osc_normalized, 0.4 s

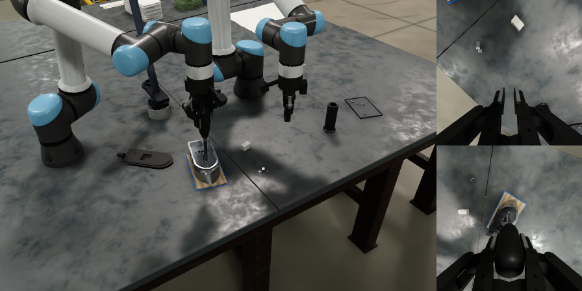R 456 -9 236, -1 -2 -100, 25 -97 1, 35. L 501 280 172, 0 0 -100, -82 58 0, 16. Camera 1306 -400 865, -70 36 -62, 49 87 -5

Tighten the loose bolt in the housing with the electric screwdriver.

[0.013, -0.005, -0.076, 0.000, 0.000, 0.000, 1.00, 0.000, 0.000, 0.000, 0.000, 0.000, 0.000, 0.63]
